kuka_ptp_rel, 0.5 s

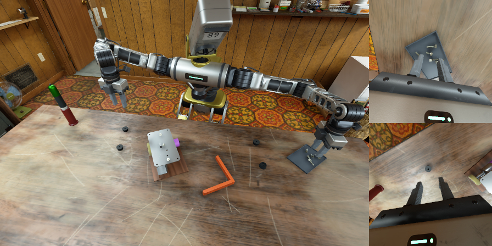R joints 134 61 -111 109 -65 100 46, 380 -280 173, 0 0 -100, 0 100 0, 41. L joints 117 108 -100 96 -97 107 90, 254 589 52, 0 0 -100, 98 20 0, 35. Torso joints 223. Base. Camera 871 215 635, -69 -25 -68, -34 94 -1

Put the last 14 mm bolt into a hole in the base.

L: PTP_REL {A1 -0.12, A2 0.69, A3 -0.11, A4 -0.38, A5 0.01, A6 -0.59, A7 0.32}
